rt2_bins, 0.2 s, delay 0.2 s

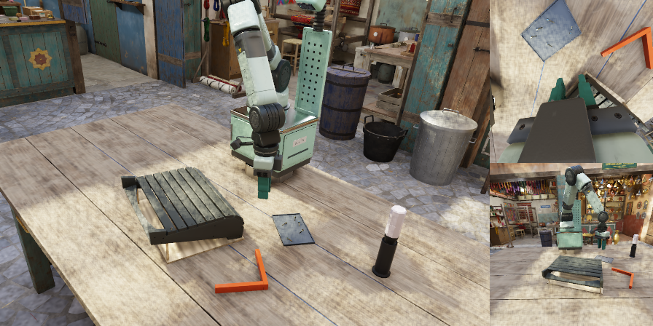R 307 250 149, -2 4 -100, 84 54 0, 28. Camera 998 838 713, -63 -62 -47, -71 70 5

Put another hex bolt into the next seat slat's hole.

0 110 132 106 127 127 172 179
